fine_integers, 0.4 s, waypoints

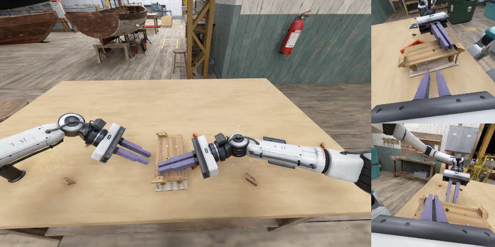R 372 65 850, -17 96 -20, 98 18 1, 6. L 441 140 803, -7 -76 -64, -100 9 0, 20. Base. Camera 153 -3 1251, 73 -2 -68, -3 -100 0
37241,6530,84964,-12050,-14569,-9998,573,44098,13994,80342,16173,-17603,7523,2034,0,0,0

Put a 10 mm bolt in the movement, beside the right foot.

37330,6585,84818,-12075,-14583,-9987,0,44102,13990,80335,16178,-17604,7520,2034,-1,0,4
